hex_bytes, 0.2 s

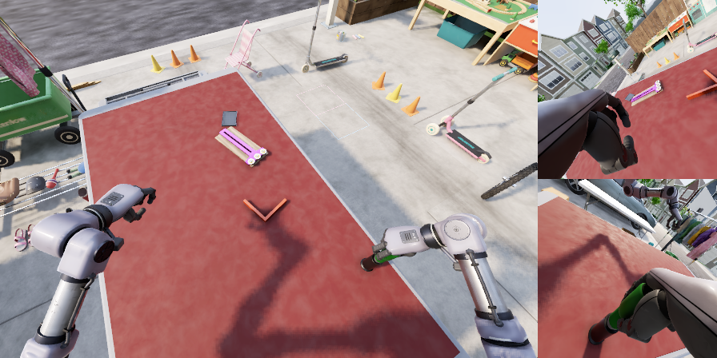R 366 714 165, -3 100 -4, -100 -3 3, 20, tips 15 32 124, 22 67 126, 5 67 126, -12 43 56, -28 40 51. L -360 599 280, 0 97 26, -34 24 -91, 5, tips 16 -32 108, 22 -61 110, 5 -44 74, -11 -40 66, -27 -38 59. Base. Head 0 58. Camera 1627, 0 85 53, 100 0 0

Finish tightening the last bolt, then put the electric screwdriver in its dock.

80280480A800800800F21800800800800800800800800800800800800800800800800800800800800800F11800800800800800800800800800800800800800800800800800800800800
